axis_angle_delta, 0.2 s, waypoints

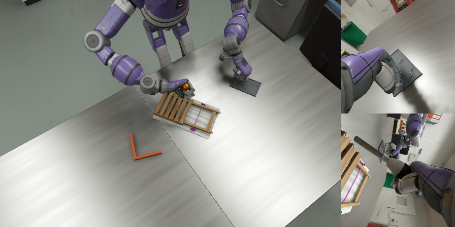R 480 -222 158, 89 28 -36, -24 96 15, 0, tips 35 63 103, 20 37 70, 5 36 69, -9 32 63. L 458 106 17, 2 -3 -100, -95 -31 -1, 0, tips 18 -40 105, 19 -53 107, 6 -45 62, -10 -43 56. Base. Camera 899 -590 1100, -39 22 -89, 55 84 -3

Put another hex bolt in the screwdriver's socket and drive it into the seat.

right position: -0.1 0.1 0.7; rotation: -0.24 0.97 0.02 0.4; thumb: -0.1 0.3 -0.1; index: 0.2 0.9 -1.4; middle: 0.1 0.9 -1.3; ring: -0.2 1.2 -1.0
left position: 0.0 -0.1 0.7; rotation: 0.39 0.58 0.72 0.1; gripper: 0.1; thumb: 0.1 -0.6 -0.3; index: 0.1 0.7 -0.4; middle: 0.0 0.1 0.1; ring: 0.0 0.0 0.0
